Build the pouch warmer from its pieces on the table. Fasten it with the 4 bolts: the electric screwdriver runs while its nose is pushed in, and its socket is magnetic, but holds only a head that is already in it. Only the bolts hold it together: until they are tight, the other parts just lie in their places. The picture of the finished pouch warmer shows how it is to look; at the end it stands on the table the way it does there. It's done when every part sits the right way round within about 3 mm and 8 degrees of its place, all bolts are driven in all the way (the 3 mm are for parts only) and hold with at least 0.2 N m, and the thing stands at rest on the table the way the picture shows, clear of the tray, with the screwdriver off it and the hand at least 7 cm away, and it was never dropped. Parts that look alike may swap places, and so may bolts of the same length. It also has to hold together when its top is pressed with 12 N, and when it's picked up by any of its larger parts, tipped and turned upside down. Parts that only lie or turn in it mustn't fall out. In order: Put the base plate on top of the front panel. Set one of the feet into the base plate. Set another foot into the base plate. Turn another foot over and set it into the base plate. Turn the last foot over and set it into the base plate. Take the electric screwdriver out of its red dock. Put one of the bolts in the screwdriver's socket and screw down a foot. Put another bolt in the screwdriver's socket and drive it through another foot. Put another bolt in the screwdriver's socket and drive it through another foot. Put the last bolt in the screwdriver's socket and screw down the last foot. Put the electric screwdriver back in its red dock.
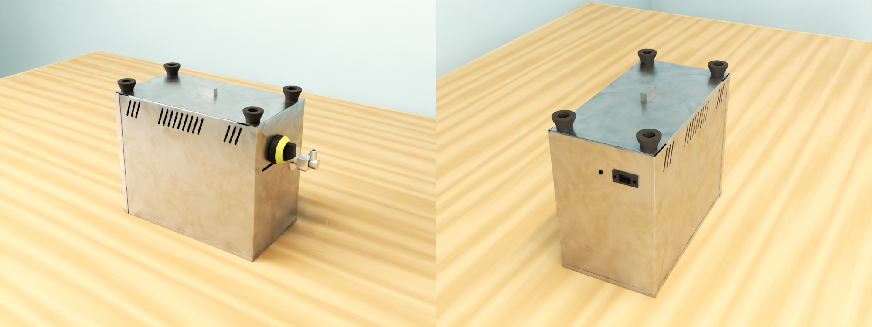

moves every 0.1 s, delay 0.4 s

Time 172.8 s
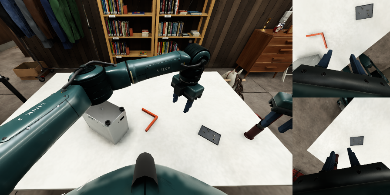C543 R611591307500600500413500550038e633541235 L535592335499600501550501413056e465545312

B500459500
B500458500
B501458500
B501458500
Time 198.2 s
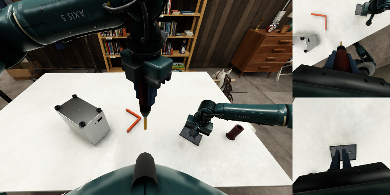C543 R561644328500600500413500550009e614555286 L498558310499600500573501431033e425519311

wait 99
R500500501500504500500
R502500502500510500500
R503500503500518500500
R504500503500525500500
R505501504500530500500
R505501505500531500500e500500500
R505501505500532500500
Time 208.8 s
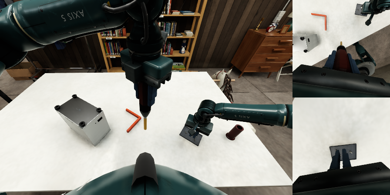C543 R562644329500600500419500558009e614556286 L498558310499600500573501431033e425519311

R504501505500532500500
R505501504500532500500
R505501504500531500500
R505501505500532500500
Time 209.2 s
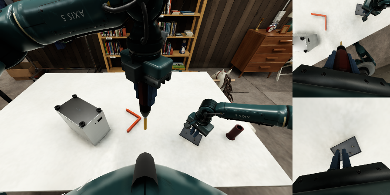C543 R563645330500600500450500586009e614556286 L498558310499600500573501431033e425519311

R505501505500532500500
R505501505500532500500
R505501505500531500500e500500501
R504501504500527500500
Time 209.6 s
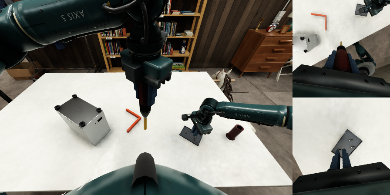C543 R565645332500600500493500600009e614558285 L498558310499600500573501431033e425519311

R503500503500519499500
R502500502500512500500
R501501501500509500500
R501501501500509500500
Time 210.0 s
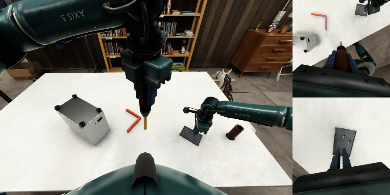C543 R568645334500600500538500592009e614558285 L498557310499600500573501431033e425519311

R499500502500509500500e500511495
R499500502501509500500e500529486
R501501501501509500500e498544478
R503501501500510500500e493547477
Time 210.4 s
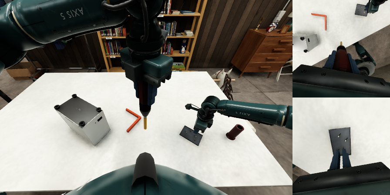C543 R568645335500600500555500584009e614558285 L498557310499600501573501431033e425518311

R503501502500510500500e489543480
R502501502500510500500e486538483
R502501502500509500500e484535485
R502501502500510500500e482531487
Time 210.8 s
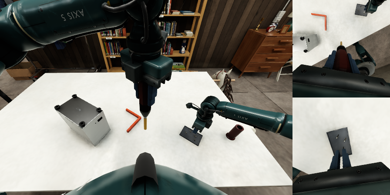C543 R568646336500600500565500576009e613574277 L498558310499600500573501431033e425519311

R502506501501510499500e482527489
R502511501501509499500e483523490
R501510501500506500500
hold
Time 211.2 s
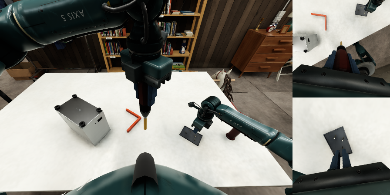C543 R569646336500600500575501566009e606588271 L498558310499600500573501431033e425519311

hold
hold
hold
hold
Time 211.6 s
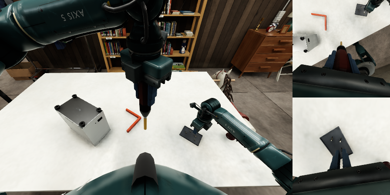C543 R570650337500600500582500557009e602594269 L498558310499600500573501431033e425519311

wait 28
R500501500
R500503500
R500505499
R500506499
R500506500
R500506500
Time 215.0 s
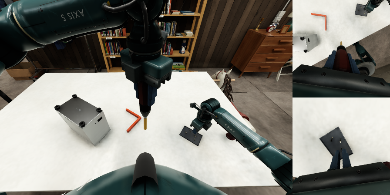C543 R570650337500600500582500557009e602595269 L498558310499600500573501431033e425519311

R500506500
R500506500
R500506500
R500506500
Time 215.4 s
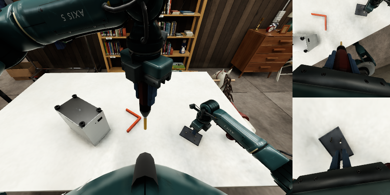C543 R570652337500600500582500557009e601595268 L498558310499600500573501431033e425519311

R500506500
R500506500
R500506500
R500505500
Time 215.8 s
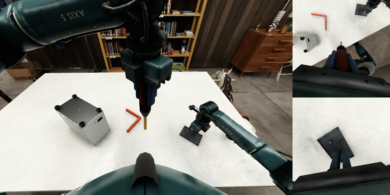C543 R570655337500600500582500557009e601596268 L498558310499600500573501431033e425519311

R500503500
R500502499
R500502500
R500503500
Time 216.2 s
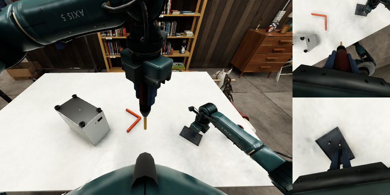C543 R570657337500600500582500557009e600596268 L498558310499600500573501431033e425519311

R500503500
R500500500
hold
hold
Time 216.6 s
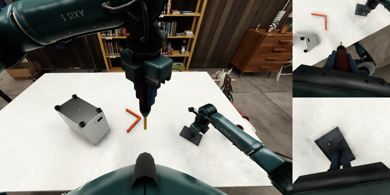C543 R570658337500600500582500557009e600597268 L498558310499600500573501431033e425519311

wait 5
R500500500500500500491
hold
hold
hold
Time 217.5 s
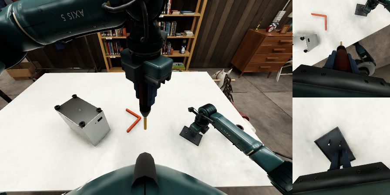C543 R570658337500600500582500557009e600597268 L498558310499600500573501431033e425519311

hold
hold
hold
hold
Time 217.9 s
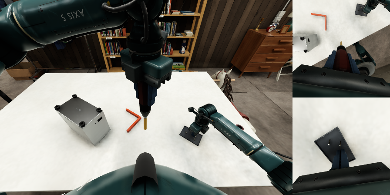C543 R570658337500600500582500557002e600597268 L498558310499600500573501431033e425519311

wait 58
R500494500 L500500504
R500483500500499500500 L499502512
R496477500502493502500 L499506523
R489480500503483505500 L498509532
R484485499504475508500 L498512535
R481489499505471510500 L499516533
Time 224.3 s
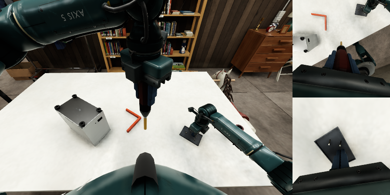C543 R570657337500600500582500557002e600596268 L498558311499600500573501431033e425519311

R480491498505470510500 L500518525
R480492498505470510500 L500517514
R480492498506470510500 L500511505
R480492497508470510500
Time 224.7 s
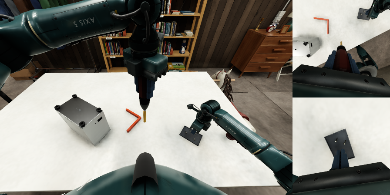C543 R565649337491600504564503577002e604593267 L497563324499600500573501431033e425523312

R480491497509470509500
R480491497509470509500 L500498500
R480492498510471509500
R480492498512472509500
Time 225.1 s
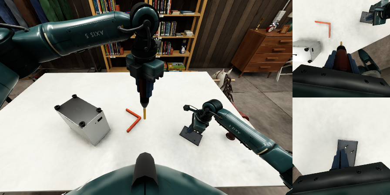C543 R557646336476597505525501597002e606592266 L497569330499600500573501431033e426526313

R480491497513472509500
R481490497514472510500
R481491498515473510500
R481491498516474510500
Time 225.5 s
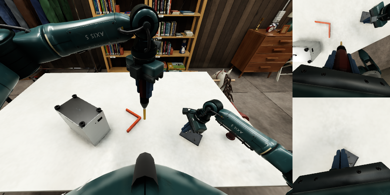C543 R548642335461592505483488598002e606592266 L497569330499600500573501431033e426526313

R480491498517474510500
R481491497518475509500
R481491497519475509500
R481490498520476510500
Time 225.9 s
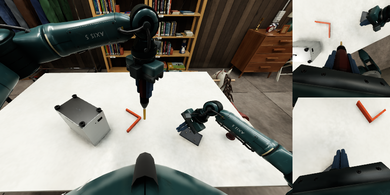C543 R540638334447585506451464579002e606592266 L497569330499600500573501431033e425526313

R481489499521477510500
R481490498522478509500
R481490497522479509500
R481490497523480510500
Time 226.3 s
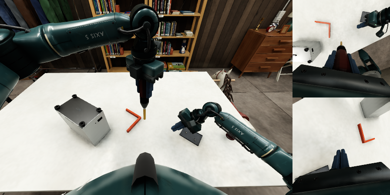C543 R532634333434575505434440545002e605593265 L497569330499600500573501431033e425526313

R481490498524481510500
R481491498525482510500
R481490498526483509500
R482490497527484509500e488511495
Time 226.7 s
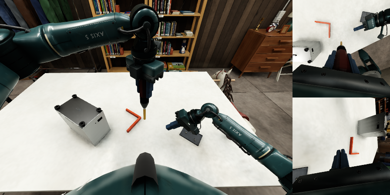C543 R524630333424564505436423502002e603596264 L497569330499600500573501431033e425526313

R481490497527485509500
R481491497527485509500
R482490498528486509500
R482489498528487510500
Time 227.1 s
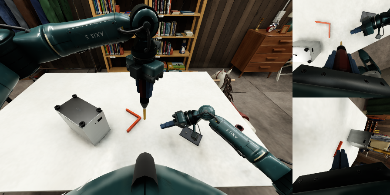C543 R516626332415552506451423458002e599600263 L497569330499600500573501431033e425526313

R482489498529489510500
R482489497529489510500
R483490497529490509500
R484490497528490509500
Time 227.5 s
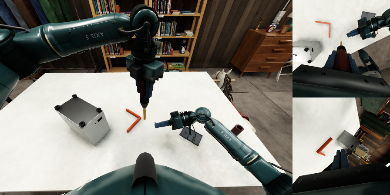C543 R508622331408538505472442423002e593604261 L497569330499600500573501431033e425526313

R486492498524492508500
R489494498518494506500
R493496499511496504500
hold
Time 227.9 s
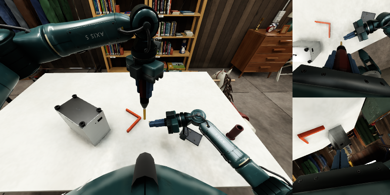C543 R501618330403524503491477403002e587608261 L497569330499600500573501431033e425526313

hold
hold
hold
hold
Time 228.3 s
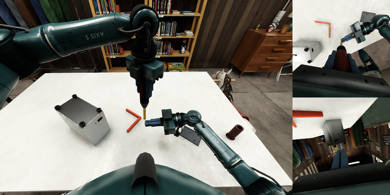C543 R497615329401516500500499400002e583609261 L497569330499600500573501431033e425526313

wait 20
L500500499
L501503499
L501506499
L501507499
L500506500
R500499499 L500505500
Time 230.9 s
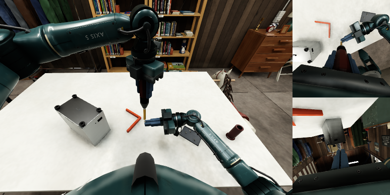C543 R497615329401516500500499400002e583609261 L497570330499600500573501431033e425527313

L500503500
hold
hold
hold
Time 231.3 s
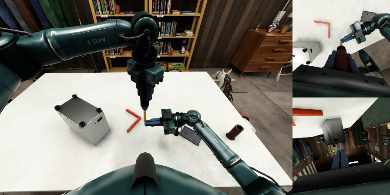C543 R497615329401516500500499400002e583609261 L497573329499600500573501431033e425528313

hold
hold
hold
hold
hold
R500499500
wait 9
L500500500500495500500
L499500500500489500500
L500500500500483500500
L500500500500480500500
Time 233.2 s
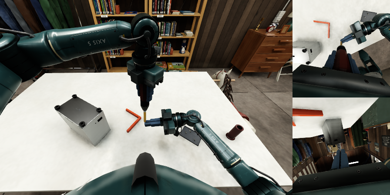C543 R497615329401516500500499400002e583609261 L497573329499600500573501431033e425528313

L501500498501476500500
L501500500501473500500
L500499501500469500500
L500499502500467500500
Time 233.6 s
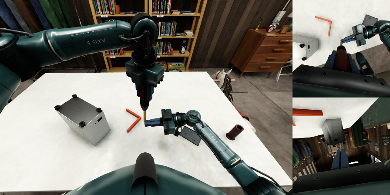C543 R497615329401516500500499400002e583609261 L497573329499600500586501449033e425528313

L499499500501466500500
L499498500501467500500
L498498499501468500500
L498499501500470500500
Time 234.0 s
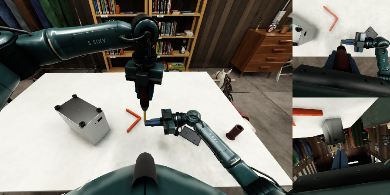C543 R497615329401516500500499400002e583609261 L497574329499600500599501489033e425527313

L500500501500485501500
L500500500501502501500
L501499500501507501500
hold
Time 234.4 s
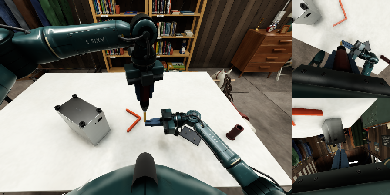C543 R497615329401516500500499400002e583609261 L497573329500600499594500535033e424526312

L500498500
L499498500501501500500
hold
hold
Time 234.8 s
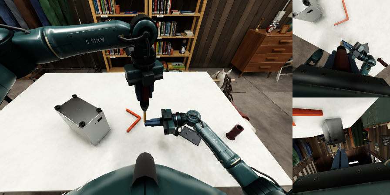C543 R497615329401516500500499400002e583609261 L497574329499600499595501533033e425526313

hold
hold
hold
hold
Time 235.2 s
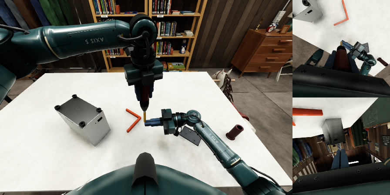C543 R497615329401515500500499400002e583609261 L497574329500600499595500532033e424526312

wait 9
R500500500500500500514
R500501500500500500510
hold
hold
R500499500
hold
hold
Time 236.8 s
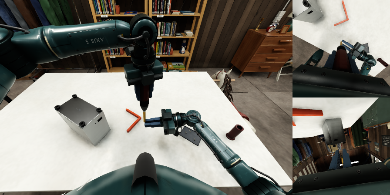C543 R497615329401516500500499400012e583609261 L497573329499600500595501532033e425526312

hold
hold
hold
hold
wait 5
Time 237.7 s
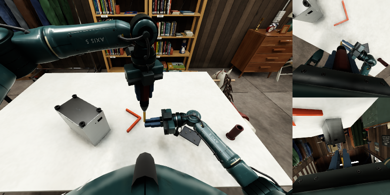C543 R497615329401515500500499400012e583609261 L497573329499600500595501532033e425526312

hold
hold
hold
hold
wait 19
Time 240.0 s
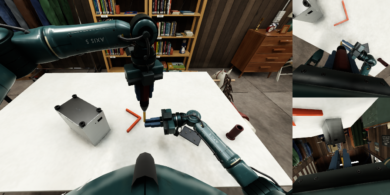C543 R497615329401515500500499400012e583609261 L497573329499600500595501532033e425526312

hold
hold
hold
hold
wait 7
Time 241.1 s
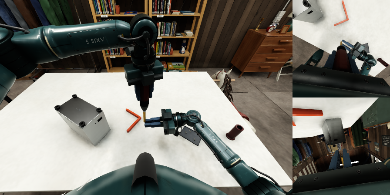C543 R497615329401515500500499400012e583609261 L497573329499600500595501532033e425526312

hold
hold
hold
hold
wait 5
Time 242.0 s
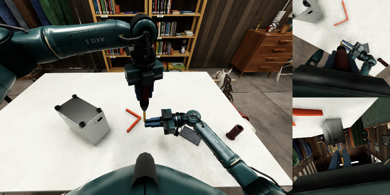C543 R497615329401515500500499400012e583609261 L497573329499600500595501532033e425526312

hold
hold
hold
hold
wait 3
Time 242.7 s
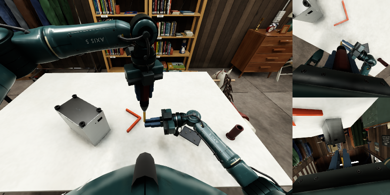C543 R497615329401515500500499400012e583609261 L497573329499600500595501532033e425526312

hold
hold
hold
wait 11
R503500500501500500503 L500496500
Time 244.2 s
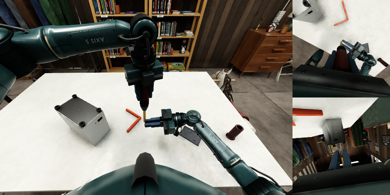C543 R497615329401515500500499400012e583609261 L497573329499600500595501532033e425526312

R513499500501499499500 L498487500
R523500500503498497495 L493478502
R531506500509495490500 L477480507
R535513500515492484500e521487507 L461488511
R536518501518490479500 L449494514
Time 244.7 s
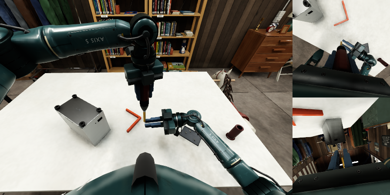C543 R499615329401516499501500400015e585609261 L497572329500600500595501532033e425525312

R536520501520489478500 L446495515
R537521501520488477500 L447495515
R538521501519487477500 L448495514
R539520502518486477500 L448495514
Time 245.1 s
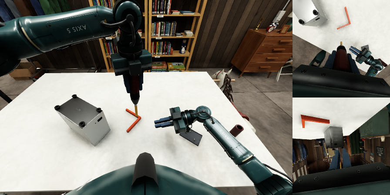C543 R513620329407536495512517402009e593603263 L483566333500600500595500532033e413524309

R539519502517484477500 L448495514
R539519502516482478500 L449495514e476500482
R540519501514481478500 L453497513
R540519501512481478500 L466502510
